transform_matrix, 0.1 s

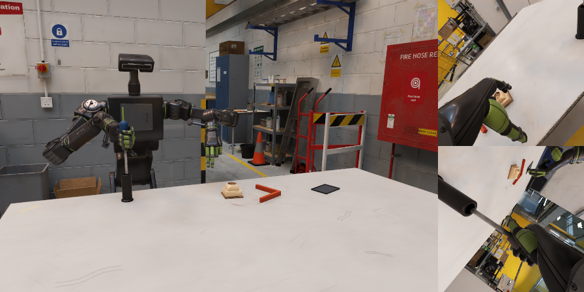R 602 -111 231, 95 -21 -25, 17 97 -15, 0, tips 65 96 79, 21 36 80, 5 34 78, -12 32 73, -28 42 73. L 500 268 121, 0 1 -100, -97 26 0, 96, tips 15 11 123, 23 -104 125, 6 -104 125, -10 -40 66, -21 -40 60. Base. Camera 1832 -188 468, -92 35 -19, 35 94 1
right matrix: -0.276 0.175 0.945 0.602 -0.096 0.973 -0.208 -0.111 -0.956 -0.148 -0.251 0.231; gripper: 0.000; thumb: 0.065 0.096 0.079; index: 0.021 0.036 0.080; middle: 0.005 0.034 0.078; ring: -0.012 0.032 0.073; little: -0.028 0.042 0.073
left matrix: -0.262 -0.965 0.002 0.500 -0.965 0.262 0.005 0.268 -0.006 -0.001 -1.000 0.121; gripper: 0.096; thumb: 0.015 0.011 0.123; index: 0.023 -0.104 0.125; middle: 0.006 -0.104 0.125; ring: -0.010 -0.040 0.066; little: -0.021 -0.040 0.060
base: 0.000 0.000 0.000

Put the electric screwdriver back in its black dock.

right matrix: -0.280 0.173 0.944 0.602 -0.096 0.974 -0.207 -0.111 -0.955 -0.149 -0.256 0.209; thumb: 0.064 0.096 0.080; index: 0.021 0.036 0.075; middle: 0.005 0.036 0.071; ring: -0.012 0.034 0.068; little: -0.028 0.041 0.070
left matrix: -0.262 -0.965 0.003 0.500 -0.965 0.262 0.006 0.268 -0.006 -0.001 -1.000 0.121; index: 0.024 -0.104 0.125; middle: 0.006 -0.105 0.125
